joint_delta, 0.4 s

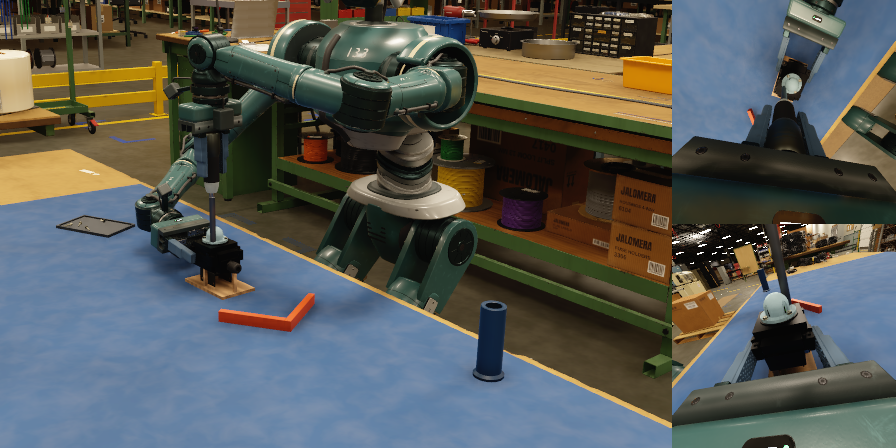R joints 39 27 -61 74 -44 53 -98, 455 32 819, -7 99 -14, 100 7 0, 72. L joints 91 24 -79 92 -89 101 -12, 467 72 994, 0 0 -100, -99 -17 0, 34. Torso joints 358. Base. Camera 1268 1432 1377, -60 -74 -30, -78 62 2

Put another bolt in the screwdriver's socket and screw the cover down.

R501501500501500500501490 L497500499499500498499466 B500500500
